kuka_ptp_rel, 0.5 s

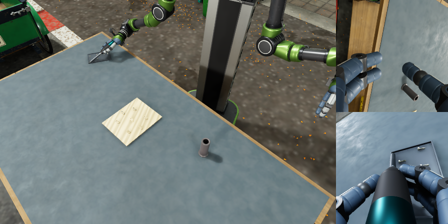R joints 98 12 49 79 -98 1, 244 -675 56, 77 -49 -41, -63 -71 -32, 21, tips 0 -21 145, 12 17 146, -12 16 146. L joints 68 1 112 70 -86 114, 400 541 258, 54 -8 -84, 82 -16 55, 26, tips 0 22 146, 12 -21 147, -12 -21 147. Torso joints 698. Base. Camera 1194 251 992, -56 -28 -78, -44 90 0

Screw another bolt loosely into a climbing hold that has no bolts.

R: PTP_REL {A1 -3.07, A2 -3.15, A3 12.35, A4 -21.42, A5 4.07, A6 -20.95}
R: GRIP(6.1)
L: GRIP(26.0)
